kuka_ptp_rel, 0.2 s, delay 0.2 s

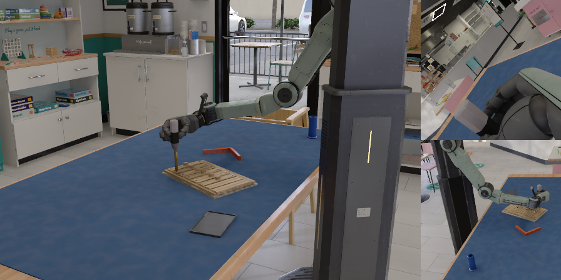R joints -60 23 55 81 -71 -10, 141 611 164, -97 16 -19, 18 98 -9, 23, tips 17 35 148, 30 76 150, 8 78 150, -14 52 67. Torso joints 706. Base. Camera -1552 682 637, 95 -12 -28, -12 -99 -1

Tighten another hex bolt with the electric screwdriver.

PTP_REL {A1 0.02, A2 0.07, A3 -0.23, A4 0.06, A5 0.01, A6 -0.17}
GRIP(7.5)
